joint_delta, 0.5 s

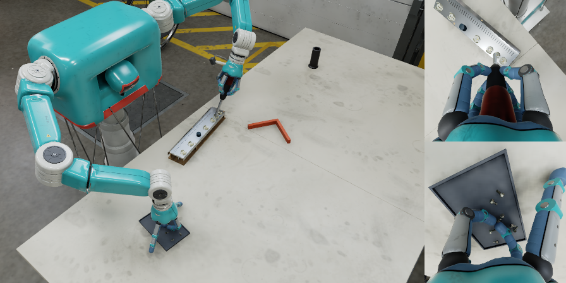R joints 71 45 -80 76 -97 71 -149, 539 -244 1, 2 0 -100, 97 26 2, 2, tips 0 -7 110, 95 0 110, 0 8 110, -96 0 108. L joints 77 89 -82 122 -65 61 -140, 361 291 150, -9 -38 -92, -100 2 8, 22, tips 0 19 121, 18 0 120, 0 -17 120, -18 0 121. Torso joints 397. Base. Camera 1098 -713 1091, -45 56 -70, 78 63 0

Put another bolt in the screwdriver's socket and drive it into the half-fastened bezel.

R492482496475505499489499t500501502i502500498m500499500r500500500 L497505505492516505483485t500479487i470506480m503526483r529506480 B500500500
